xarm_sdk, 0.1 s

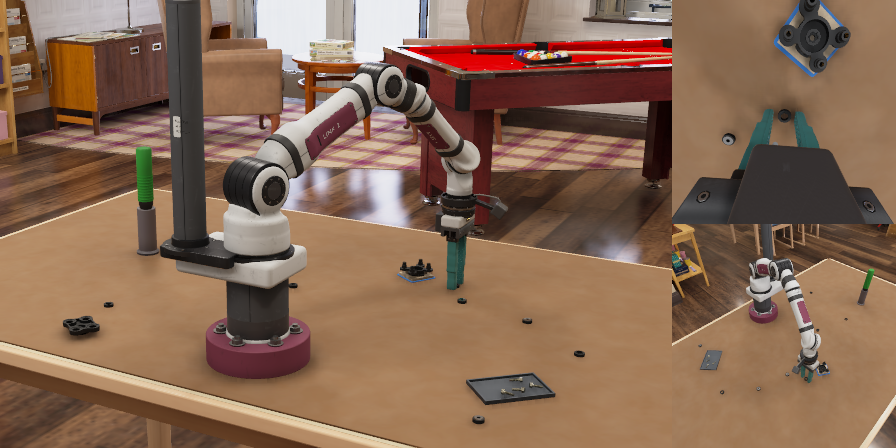R 474 -158 14, 0 0 -100, 100 0 0, 27. Camera -1351 -843 701, 85 44 -28, 46 -89 1
arm.set_servo_cartesian([473.8, -158.2, 13.8, -180.0, 0.0, 90.0])
arm.set_gripper_position(291)

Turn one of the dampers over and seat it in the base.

arm.set_gripper_position(4)
